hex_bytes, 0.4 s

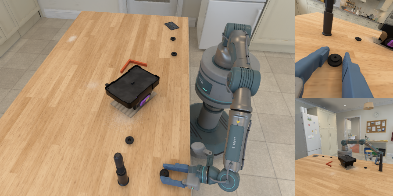R 81 839 354, -89 34 31, 33 0 94, 41. Base. Camera 858, 0 74 67, 100 0 0

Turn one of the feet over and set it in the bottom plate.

8147E87FB8037FB80B966800800800
